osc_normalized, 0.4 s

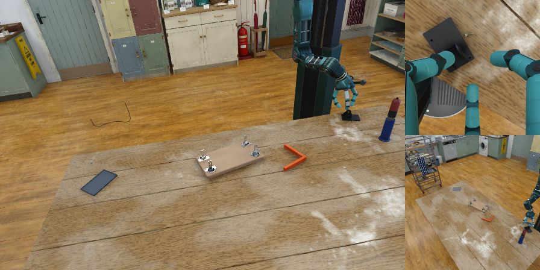R 128 361 87, 6 30 -95, 94 -35 -5, 52, tips 0 -34 152, 30 17 152, -29 17 152. Base. Camera 1447 1013 870, -43 -70 -56, -81 58 -11

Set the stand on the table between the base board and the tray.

[-0.193, 0.096, 0.017, -0.307, 0.200, -0.651, 0.30, 0.000, 0.000, 0.000, 0.000, 0.000, 0.000, 0.000, 0.000, 0.000, 0.000, 0.000, 0.000]
